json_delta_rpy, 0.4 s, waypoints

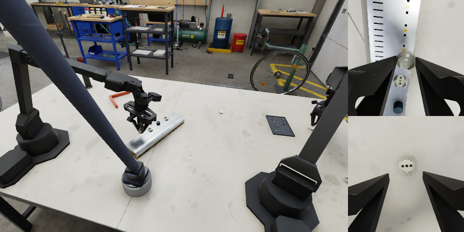R 486 -700 46, -1 -1 -100, 70 -72 0, 40. L 198 64 74, 1 3 -100, 40 92 3, 23. Camera -310 -211 571, 77 20 -60, 26 -97 1

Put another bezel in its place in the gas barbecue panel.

{"right": {"grip": 0.60}, "left": {"position": {"x": -2.2, "y": -0.6, "z": -7.0}, "rotation": {"roll": -0.9, "pitch": 0.1, "yaw": 5.4}, "grip": 0.32}}
